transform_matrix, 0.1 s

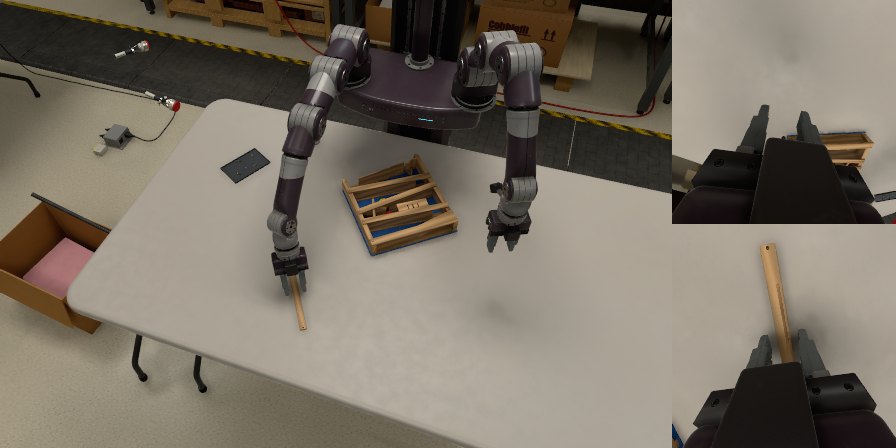R 650 -174 20, 29 18 -94, 51 -86 0, 39. L 463 350 192, 0 -1 -100, 37 -93 1, 42. Base. Camera 1390 255 1372, -58 -23 -78, -32 95 -4
right matrix: 0.808 0.513 0.289 0.650 0.481 -0.859 0.176 -0.174 0.339 -0.003 -0.941 0.020; gripper: 0.039
left matrix: 0.928 0.372 0.002 0.463 0.372 -0.928 -0.007 0.350 -0.001 0.007 -1.000 0.192; gripper: 0.042
base: 0.000 0.000 0.000

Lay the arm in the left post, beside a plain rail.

right matrix: 0.806 0.513 0.296 0.652 0.482 -0.859 0.174 -0.173 0.343 0.003 -0.939 0.016; gripper: 0.035
left matrix: 0.928 0.372 0.002 0.463 0.372 -0.928 -0.008 0.350 -0.001 0.008 -1.000 0.192
